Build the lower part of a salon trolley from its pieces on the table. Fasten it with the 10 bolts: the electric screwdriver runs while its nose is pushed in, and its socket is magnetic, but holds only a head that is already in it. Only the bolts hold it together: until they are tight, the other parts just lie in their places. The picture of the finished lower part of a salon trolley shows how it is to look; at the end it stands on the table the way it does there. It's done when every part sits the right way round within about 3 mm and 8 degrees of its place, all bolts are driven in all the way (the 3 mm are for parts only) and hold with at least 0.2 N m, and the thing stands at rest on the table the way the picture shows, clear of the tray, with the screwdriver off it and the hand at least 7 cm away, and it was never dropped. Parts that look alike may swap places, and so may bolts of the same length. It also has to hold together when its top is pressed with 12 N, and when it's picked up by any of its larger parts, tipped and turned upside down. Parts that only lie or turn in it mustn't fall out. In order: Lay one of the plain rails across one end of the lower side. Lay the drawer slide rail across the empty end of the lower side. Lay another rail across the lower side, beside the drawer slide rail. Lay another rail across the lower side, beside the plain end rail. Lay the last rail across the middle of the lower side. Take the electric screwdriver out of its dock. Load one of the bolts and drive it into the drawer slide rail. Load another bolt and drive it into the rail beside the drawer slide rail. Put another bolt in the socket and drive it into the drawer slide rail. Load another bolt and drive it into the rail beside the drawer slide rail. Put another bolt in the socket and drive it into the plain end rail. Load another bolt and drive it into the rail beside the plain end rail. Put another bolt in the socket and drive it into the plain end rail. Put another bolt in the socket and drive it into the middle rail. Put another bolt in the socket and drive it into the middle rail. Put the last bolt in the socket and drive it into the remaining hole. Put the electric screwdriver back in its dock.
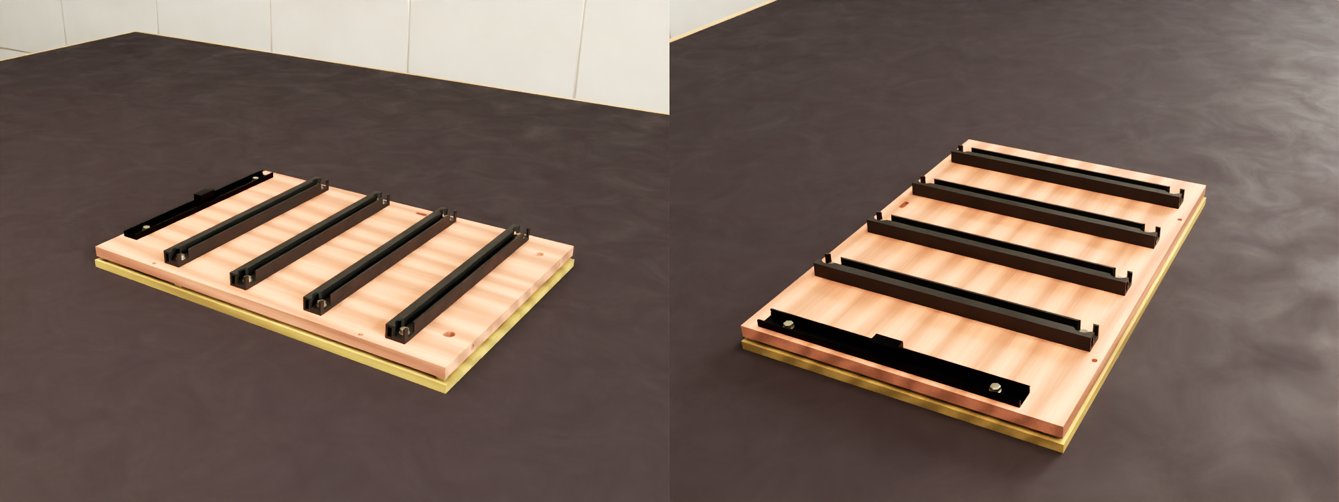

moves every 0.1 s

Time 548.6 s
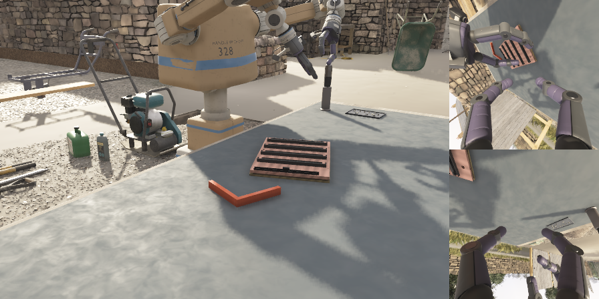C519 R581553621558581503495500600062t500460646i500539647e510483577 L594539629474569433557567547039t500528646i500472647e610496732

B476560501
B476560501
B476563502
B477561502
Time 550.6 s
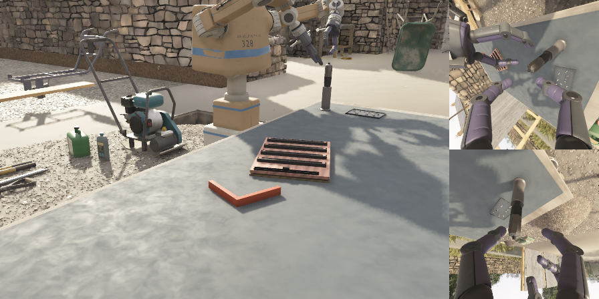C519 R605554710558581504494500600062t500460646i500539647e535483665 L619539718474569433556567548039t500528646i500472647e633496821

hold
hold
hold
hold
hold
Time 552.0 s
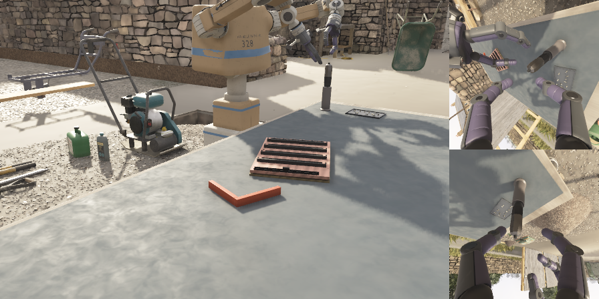C519 R604551709558581503494500600062t500460646i500539647e534481664 L619539718474569433556567548039t500528646i500472647e633496821

R489491489500501500500
R496501490
R505511495499501500500
R508512499
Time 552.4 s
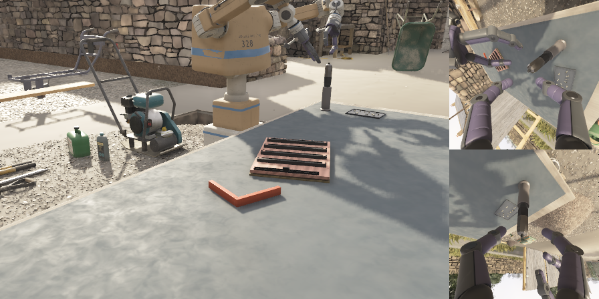C519 R603552705558581502495501600062t500460646i500539647e532482662 L618539718475569433556567548039t500528646i500472647e633496821

R504506501
hold
hold
hold
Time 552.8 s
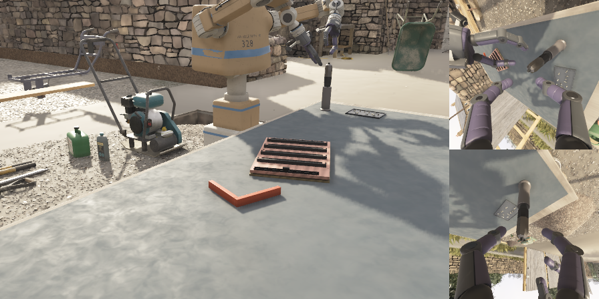C519 R604554706558581502496501600062t500460646i500539647e534483662 L619539718475569433556567548039t500528646i500472647e633496821

hold
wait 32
R500501500
R502504500
R506509499501500500500
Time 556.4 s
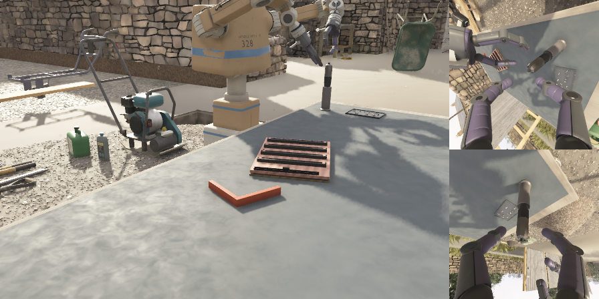C519 R604554706558581502496501600062t500460646i500539647e534484662 L619539718475569433556567548039t500528646i500472647e633496821

R510514498501500501500
R513519498
R515522500
R514521501
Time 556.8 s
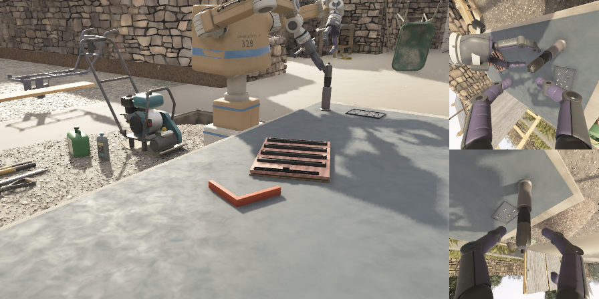C519 R610561705557582502496500600062t500460646i500539647e538490663 L619539718475569433556567548039t500528646i500472647e633496821

R512519501
R509514501
R506510500
R503505499
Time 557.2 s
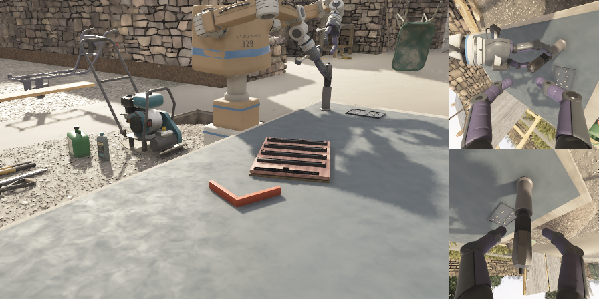C519 R615570706557582502496500600062t500460646i500539647e541495665 L619539718475569433556567548039t500528646i500472647e633496821

R501502500
R500500500
R499499500
hold
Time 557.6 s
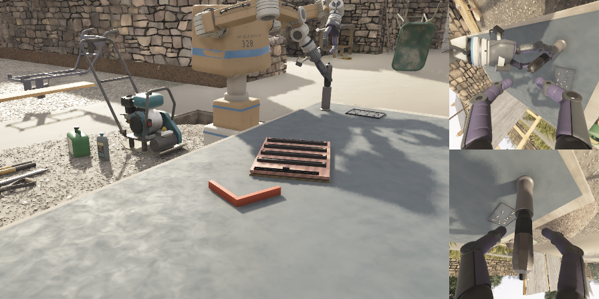C519 R616571705557582502496500600062t500460646i500539647e541496665 L619539718474569433556567548039t500528646i500472647e633496821

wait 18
Rt500501500i500499500
R499498500t500505500i500495500
R499497499500500501500
Rt500505500i500495500
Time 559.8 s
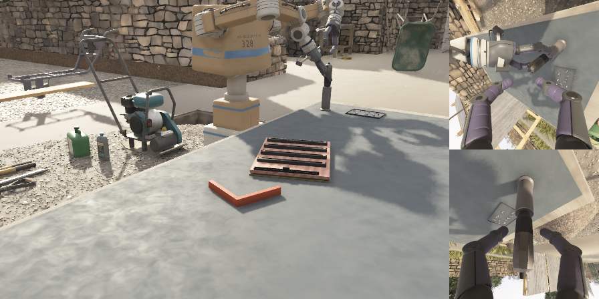C519 R616570705557582502496500600054t500465646i500535647e541496665 L619539718474569433556567548039t500528646i500472647e633496821

R499498500t500505500i500495500
Rt500506500i500495500
Rt500506500i500495500
Rt500506500i500495500
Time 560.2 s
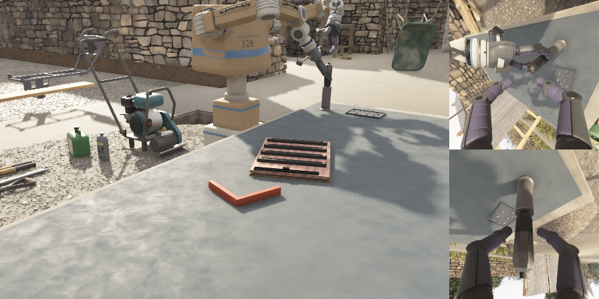C519 R616570705556583502496500600042t500471646i500530647e541496666 L619539718474569433556567548039t500528646i500472647e633496821

Rt500506500i500495500
Rt500506500i500494500
Rt500506500i500494500
Rt500506500i500494500
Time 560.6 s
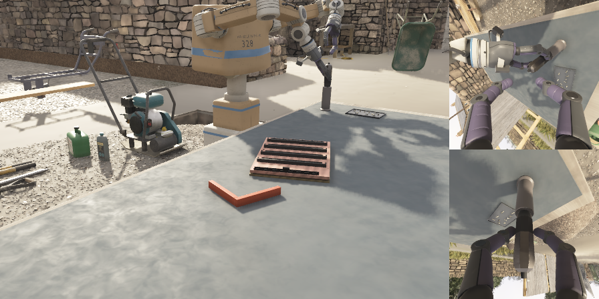C519 R616570705556583502496500600028t500478647i500523647e542496666 L619539718474569433556567548039t500528646i500472647e633496821

Rt500501500i500494500
Rt500502499i500498499
Rt500516494i500479492
Rt500529487i500464481
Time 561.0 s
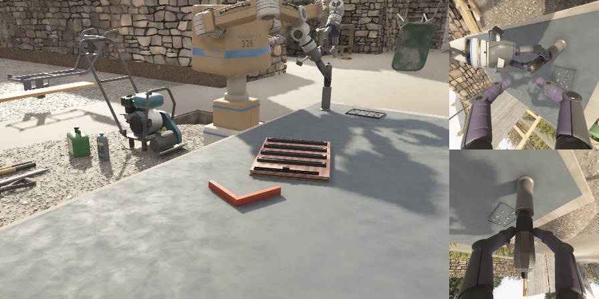C519 R616570705556583502496500600024t500480646i500521646e541496666 L619539718474569433556567548039t500528646i500472647e633496821

Rt500535481i500455472
Rt500533481i500455471
Ri500454471
Rt500532482
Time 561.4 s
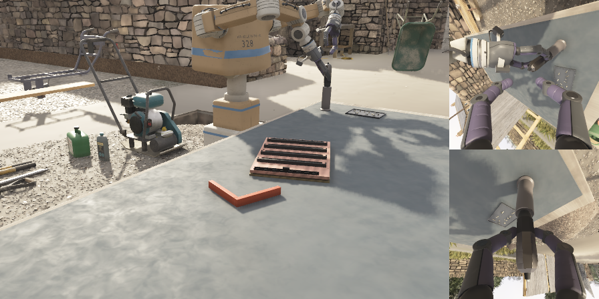C519 R616570705556583502496500600022t500482645i500521646e542496666 L619539718474569433556567548039t500528646i500472647e633496821

hold
hold
hold
hold
hold
hold
hold
Rt500531483i500453470
hold
hold
hold
hold
hold
hold
hold
hold
hold
hold
hold
hold
hold
hold
hold
hold
hold
hold
hold
hold
hold
hold
hold
hold
hold
hold
hold
hold
hold
hold
hold
hold
hold
hold
hold
Ri500453469
hold
hold
hold
hold
hold
hold
hold
hold
Rt500531484
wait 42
Ri500453468
hold
Rt500531484
hold
hold
Ri500453469
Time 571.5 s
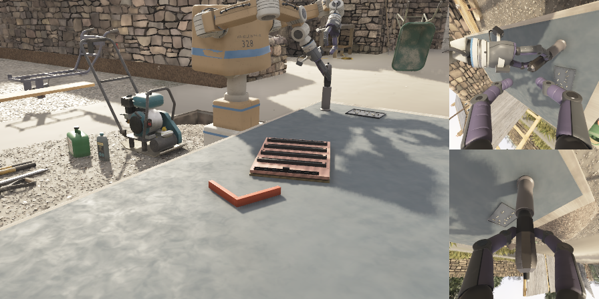C519 R616570705556583502496500600022t500482646i500521646e542496666 L619539718474569433556567548039t500528646i500472647e633496821

hold
hold
hold
hold
hold
hold
hold
hold
hold
hold
hold
hold
hold
hold
hold
hold
hold
hold
hold
hold
hold
hold
hold
hold
hold
hold
hold
hold
hold
hold
hold
hold
hold
hold
Ri500453468
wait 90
Rt500527487i500458475
Rt500512496i500480493
Rt500499500i500501500
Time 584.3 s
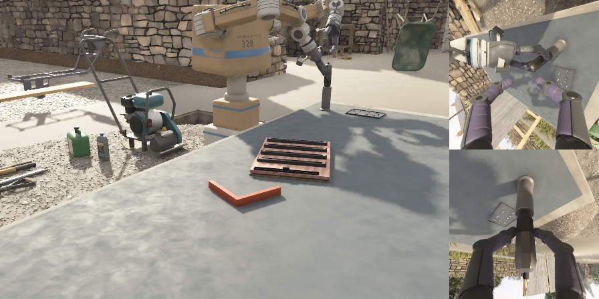C519 R616570705556583502496500600023t500481646i500521646e542496666 L619539718474569433556567548039t500528646i500472647e633496821

Rt500497500i500503500
Rt500496500i500505500
Rt500491500i500508500
Ri500506500
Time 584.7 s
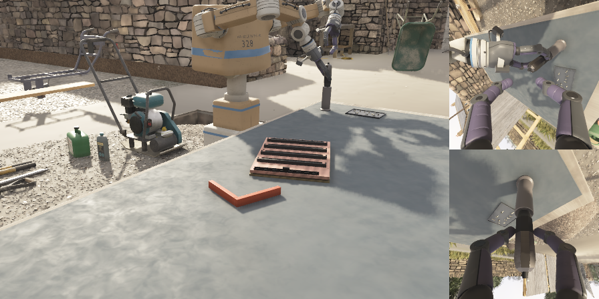C519 R616570705556583502496500600031t500477646i500524646e542496666 L619539718474569433556567548039t500528646i500472647e633496821

Rt500495500i500503500
hold
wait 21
R498499500498500499500
R497498501497500498500t500504500i500497500e502496505
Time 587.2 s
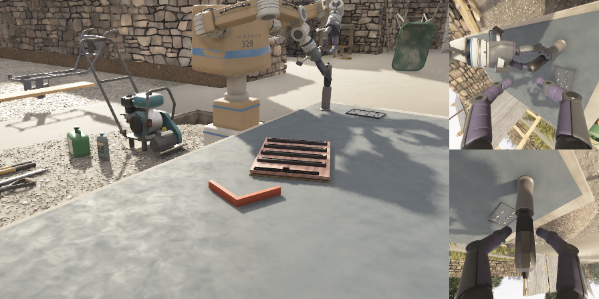C519 R616570705557582501496501600042t500470646i500529646e542496666 L619539718474569433556567548039t500528646i500472647e633496821

R497498501497500498500t500506500i500495500
Rt500506500
Rt500506500i500495500
Rt500506500i500495500
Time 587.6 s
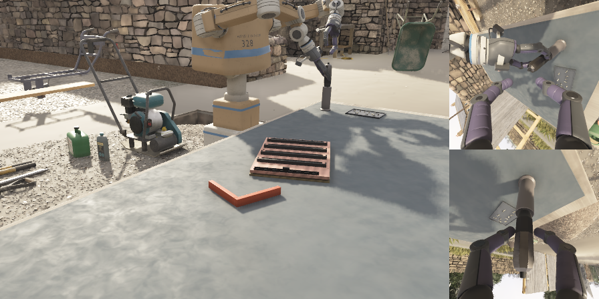C519 R616570706558581499496504600032t500476646i500525646e542495667 L619539718475569433556567548039t500528646i500472647e633496821

Rt500506500i500495500
Rt500501500i500499500
Rt500511496i500484495
Rt500523489i500467484
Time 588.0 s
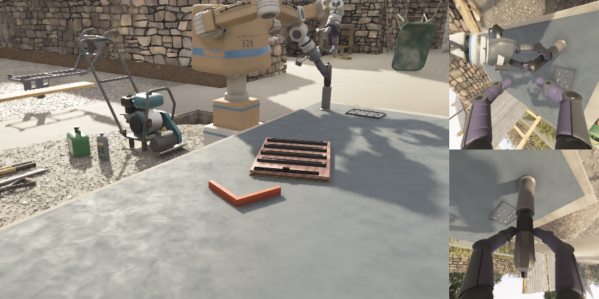C519 R616570705558581499496504600027t500479647i500523647e542495667 L619539718474569433556567548039t500528646i500472647e633496821

Rt500534481i500454471
hold
hold
hold
hold
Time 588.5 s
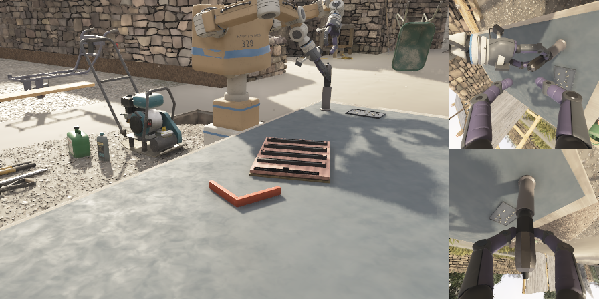C519 R616570705558581499496504600022t500482645i500521646e542495667 L619539718474569433556567548039t500528646i500472647e633496821

hold
hold
hold
hold
hold
hold
hold
Ri500454471
hold
hold
hold
hold
hold
hold
hold
hold
hold
hold
hold
hold
hold
hold
hold
hold
Rt500531483
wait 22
Ri500454470
hold
hold
hold
Lt500506502i500494501
Lt500519505i500480504
Lt500532503i500465502
Lt500536499i500461499
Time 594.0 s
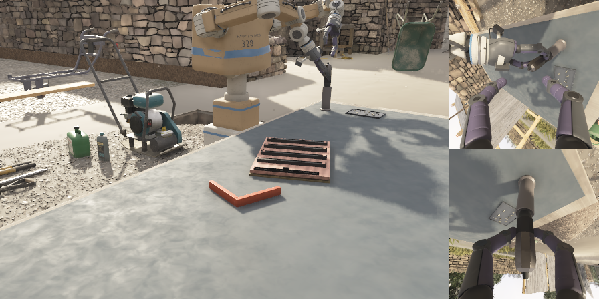C519 R616570705558581499496504600022t500482645i500521646e542495667 L619539718474569433556567548064t500541650i500460650e633496821

Li500472496
Lt500517496
hold
hold
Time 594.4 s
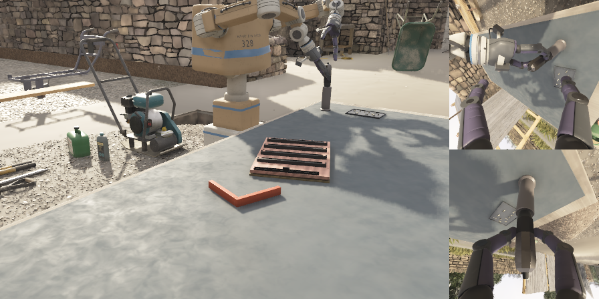C519 R616570705558581499496504600022t500482645i500521646e542495667 L619539718474569433556567548126t500575646i500427647e633496821

Lt500500499
Lt500499500
hold
hold
Rt500531484
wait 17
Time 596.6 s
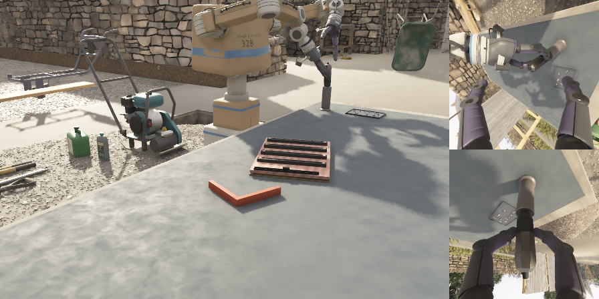C519 R616570705558581499496504600022t500482645i500521646e542495667 L619539718474569433556567548126t500575646i500426647e633496821

hold
hold
hold
hold
hold
hold
hold
hold
hold
hold
hold
hold
hold
hold
hold
hold
hold
hold
Ri500454469
hold
hold
Ri500454470
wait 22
Lt500494500i500506500
R498497500 L499496503t500487500i500512500
